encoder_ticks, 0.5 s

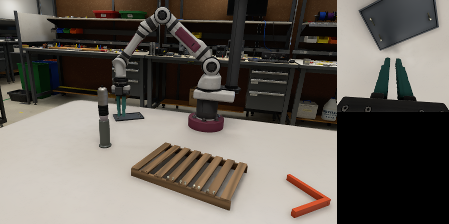R joints 77 41 102 -3 43 -105, 111 -394 47, 8 3 -100, -17 98 2, 12. Camera 1126 136 428, -91 -27 -31, -29 96 3
2924,2518,3210,2011,2543,858,12

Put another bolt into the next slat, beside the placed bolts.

3006,2606,3061,1912,2602,535,12
